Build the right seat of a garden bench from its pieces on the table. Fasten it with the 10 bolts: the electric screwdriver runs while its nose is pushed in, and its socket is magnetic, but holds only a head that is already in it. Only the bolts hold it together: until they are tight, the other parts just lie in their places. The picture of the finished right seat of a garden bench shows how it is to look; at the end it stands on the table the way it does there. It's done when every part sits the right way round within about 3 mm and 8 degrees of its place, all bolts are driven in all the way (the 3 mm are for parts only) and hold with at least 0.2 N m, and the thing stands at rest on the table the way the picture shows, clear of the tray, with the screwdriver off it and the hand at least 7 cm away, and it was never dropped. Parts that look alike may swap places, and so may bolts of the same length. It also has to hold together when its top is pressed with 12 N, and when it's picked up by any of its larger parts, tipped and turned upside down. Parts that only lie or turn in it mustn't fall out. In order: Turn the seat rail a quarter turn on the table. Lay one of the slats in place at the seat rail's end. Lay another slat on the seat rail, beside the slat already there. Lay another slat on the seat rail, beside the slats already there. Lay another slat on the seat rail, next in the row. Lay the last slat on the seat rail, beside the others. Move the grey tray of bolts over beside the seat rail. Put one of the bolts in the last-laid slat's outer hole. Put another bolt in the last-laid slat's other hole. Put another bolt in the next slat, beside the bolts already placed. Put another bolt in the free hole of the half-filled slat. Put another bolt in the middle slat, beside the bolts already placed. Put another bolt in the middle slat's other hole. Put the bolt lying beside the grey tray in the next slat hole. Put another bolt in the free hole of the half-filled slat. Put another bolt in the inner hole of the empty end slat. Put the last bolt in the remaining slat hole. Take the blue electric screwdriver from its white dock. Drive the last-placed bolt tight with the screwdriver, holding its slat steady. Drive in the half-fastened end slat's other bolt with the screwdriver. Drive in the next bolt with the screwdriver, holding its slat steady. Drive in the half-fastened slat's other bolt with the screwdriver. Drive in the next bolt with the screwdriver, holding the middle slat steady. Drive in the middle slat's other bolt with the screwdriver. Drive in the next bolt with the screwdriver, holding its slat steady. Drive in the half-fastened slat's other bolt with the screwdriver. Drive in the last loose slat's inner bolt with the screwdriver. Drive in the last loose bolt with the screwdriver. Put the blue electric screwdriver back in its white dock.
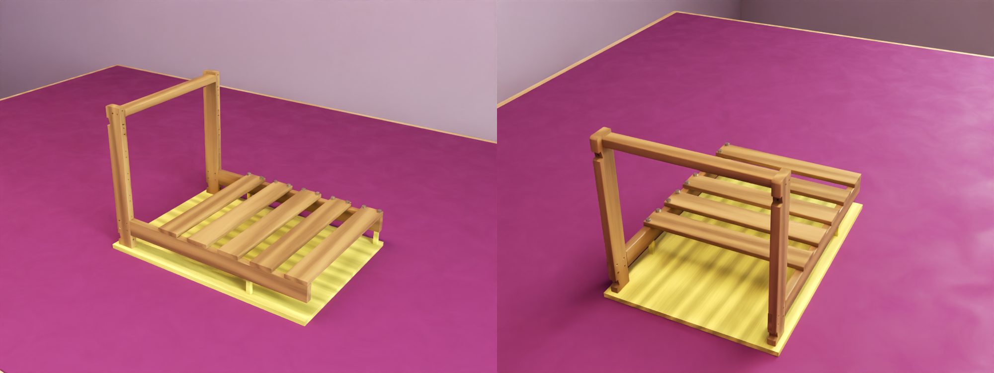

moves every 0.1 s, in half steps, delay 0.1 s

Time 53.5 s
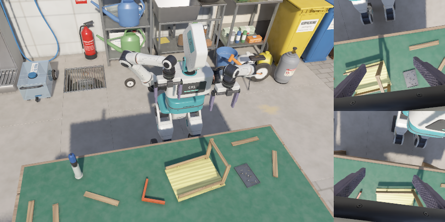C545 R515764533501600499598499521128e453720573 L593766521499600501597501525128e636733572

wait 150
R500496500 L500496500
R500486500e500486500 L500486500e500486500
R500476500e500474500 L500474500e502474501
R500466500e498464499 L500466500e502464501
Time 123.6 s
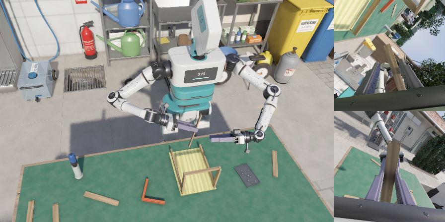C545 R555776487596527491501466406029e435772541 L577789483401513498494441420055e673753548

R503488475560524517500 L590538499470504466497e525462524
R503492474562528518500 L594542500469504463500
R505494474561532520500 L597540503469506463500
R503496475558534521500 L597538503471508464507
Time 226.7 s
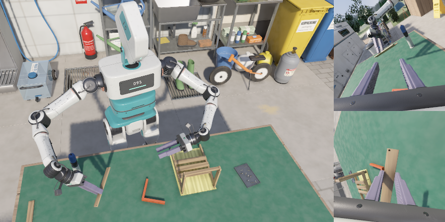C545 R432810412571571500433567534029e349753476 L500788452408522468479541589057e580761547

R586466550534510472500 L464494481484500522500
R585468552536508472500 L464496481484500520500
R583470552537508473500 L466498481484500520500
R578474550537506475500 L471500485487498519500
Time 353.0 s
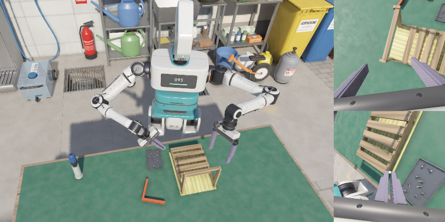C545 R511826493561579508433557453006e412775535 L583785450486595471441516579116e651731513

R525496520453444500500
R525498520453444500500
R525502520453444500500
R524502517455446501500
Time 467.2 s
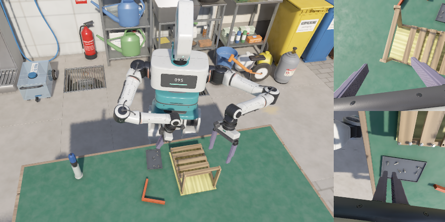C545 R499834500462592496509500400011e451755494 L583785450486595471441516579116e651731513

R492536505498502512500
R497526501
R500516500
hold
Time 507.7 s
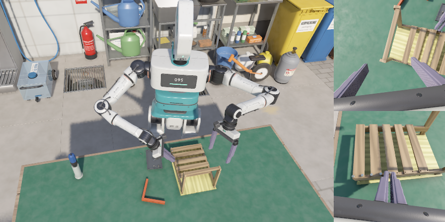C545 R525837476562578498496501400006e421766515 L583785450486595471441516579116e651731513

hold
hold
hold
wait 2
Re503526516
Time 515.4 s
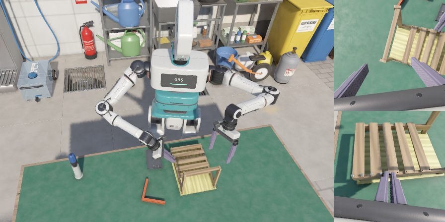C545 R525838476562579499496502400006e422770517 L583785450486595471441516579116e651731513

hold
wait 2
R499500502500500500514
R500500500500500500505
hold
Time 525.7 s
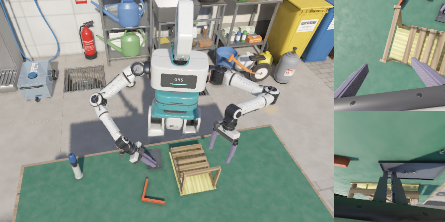C545 R499846475572569491515498599010e409774538 L583785450486595471441516579116e651731513

hold
R500500500498500499490
hold
R500500500
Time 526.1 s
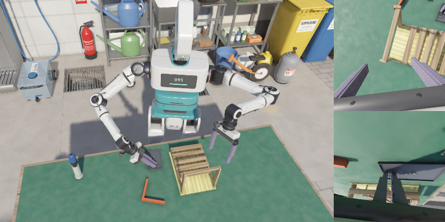C545 R499847475572569491514498599010e410774538 L583785450486595471441516579116e651731513

hold
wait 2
R500500500
R501494498
R501486498
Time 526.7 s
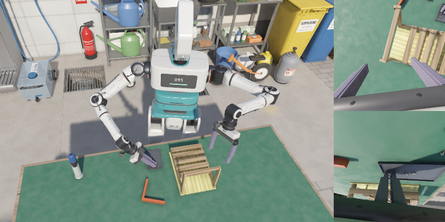C545 R499847475572569490515499599006e410774538 L583785450486595471441516579116e651731513

R500478500
R500470500497496501500
R504466499489486502500
R511468500480476503500
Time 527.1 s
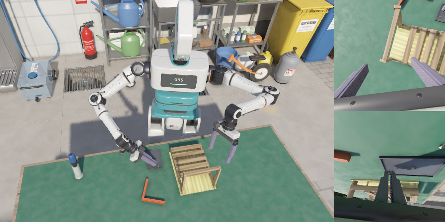C545 R499842474572569490513500599006e408772538 L583785450486595471441516579116e651731513

R515478499468464505500
R520484499459454508500
R524486498454448509500
R524488498452444510500
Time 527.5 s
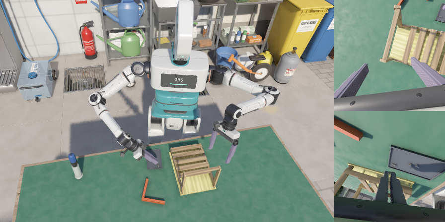C545 R502837475571570493486523596006e409771536 L583785450486595471441516579116e651731513

R522488497452444508500
R522488497452444508500
R525490496452442508500
R525488496453440506500
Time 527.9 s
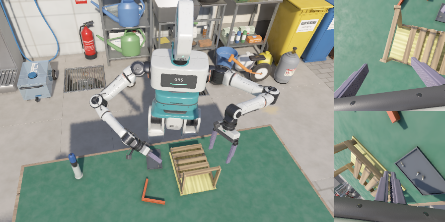C545 R507835475568573496447552567006e412772531 L583785450486595471441516579116e651731513

R525490496454440504500
R525490496454440504500
R525490496454440504500
R523490496454440504500e517492472
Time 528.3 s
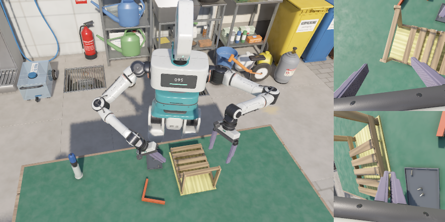C545 R512833474565576501425564514006e416772526 L583785450486595471441516579116e651731513

R522490497456440505500
R522488497456440503500
R522488497457438501500
R524488498457438501500
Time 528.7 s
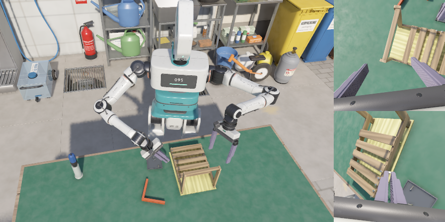C545 R516831473562579503430557457006e420771520 L583785450486595471441516579116e651731513

R524486498457438501500
R524488498457436501500
R525488496458436499500
R522490497460438498500
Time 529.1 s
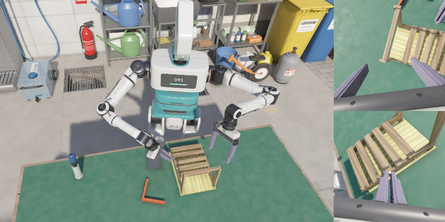C545 R521828472558581506462534414006e425770515 L583785450486595471441516579116e651731513

R520494499465444498500
R515502499470452500500
R511512500478466501500
R507520498485478499500
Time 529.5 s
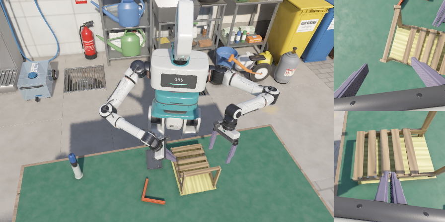C545 R526827470556583509504508400006e429770511 L583785450486595471441516579116e651731513

R503528499
R500528500498498499500
R499520502
R500510500
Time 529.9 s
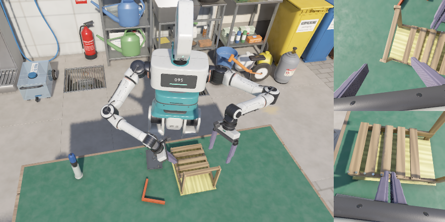C545 R526833470555583509514501401006e431772511 L583785450486595471441516579116e651731513

R500504500
hold
hold
hold
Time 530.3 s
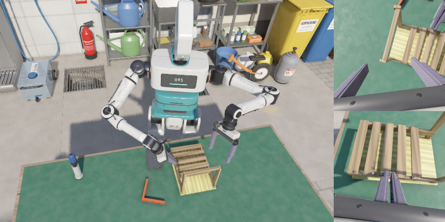C545 R526834470555583509514501401006e431772511 L583785450486595471441516579116e651731513

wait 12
R501502498500498500500
R499504497
hold
R498504499
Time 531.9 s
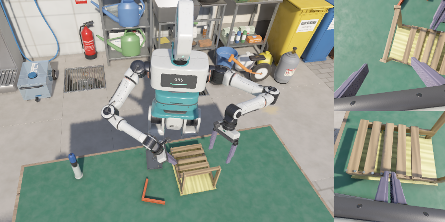C545 R526835470555583509515501401006e432772511 L583785450486595471441516579116e651731513

R498504499
R500504500
R502506501
R502508501
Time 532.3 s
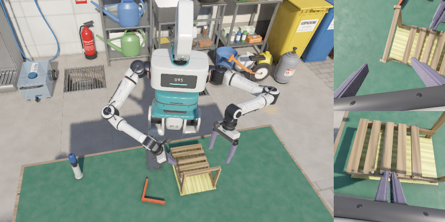C545 R526835470555583509515501401006e432772511 L583785450486595471441516579116e651731513

R500510500
R500510500
R500498500
hold
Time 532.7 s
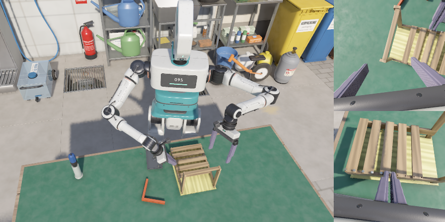C545 R526836470556582509515501401006e432773511 L583785450486595471441516579116e651731513

hold
hold
hold
hold
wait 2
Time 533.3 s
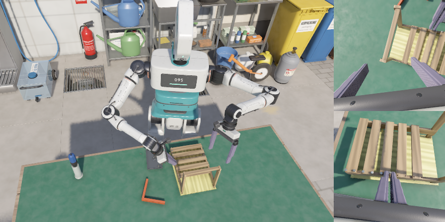C545 R526836470555583509515501401006e432773511 L583785450486595471441516579116e651731513

hold
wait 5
R500498500
R497498501
R496500501
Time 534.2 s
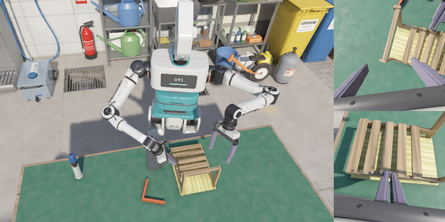C545 R526836470555583509515501401006e432773511 L583785450486595471441516579116e651731513

R496502501
R498502499
R501502498
hold
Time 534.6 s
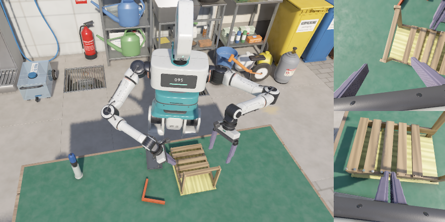C545 R526836470555583509515501401006e431773511 L583785450486595471441516579116e651731513

R502500501
R501502503
R501502503
hold
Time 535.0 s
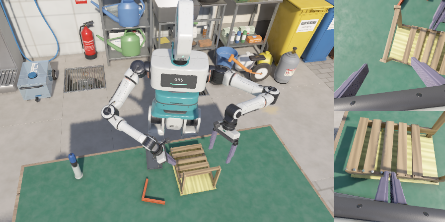C545 R526836470555583509515501401006e432773511 L583785450486595471441516579116e651731513

hold
R498502499
hold
hold
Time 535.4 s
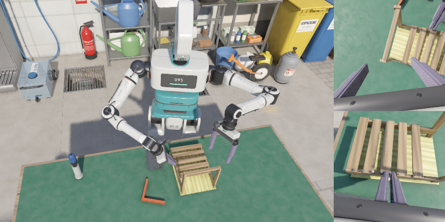C545 R526836470555583509515501401006e432773511 L583785450486595471441516579116e651731513

R500500500
hold
hold
R500502500
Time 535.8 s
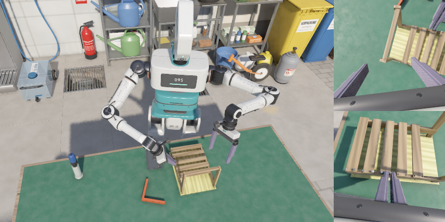C545 R526837470555583509515501401006e432773511 L583785450486595471441516579116e651731513

R499506502498500499500
R499508502
R499508502
R499506502
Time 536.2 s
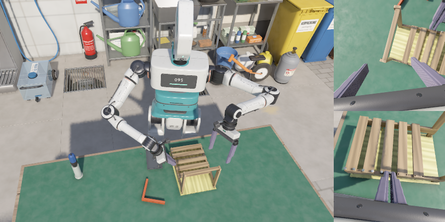C545 R526838470556583508514500401006e431773512 L583785450486595471441516579116e651731513

hold
R500498500
hold
hold
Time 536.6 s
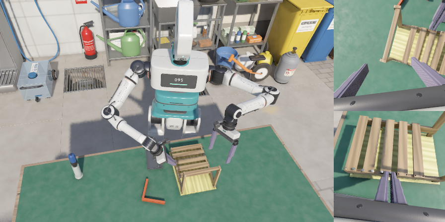C545 R526838470556583508514500401006e431774512 L583785450486595471441516579116e651731513

hold
hold
hold
hold
